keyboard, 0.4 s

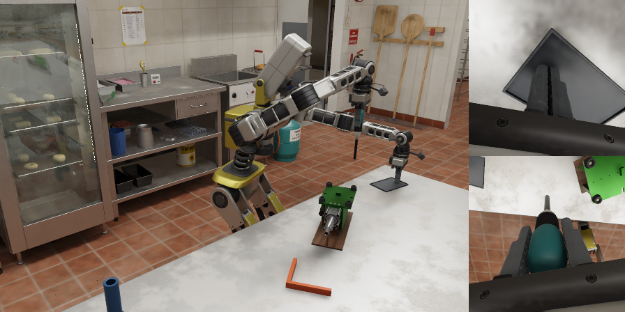R 485 448 1550, 0 100 0, -51 0 -86, 34. L 749 783 1736, 0 100 0, -56 0 -83, 2. Base. Camera 798, 0 35 94, 100 1 0

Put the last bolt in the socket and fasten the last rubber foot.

R> x9 L> a8 r18 s5 k3 q4 j1
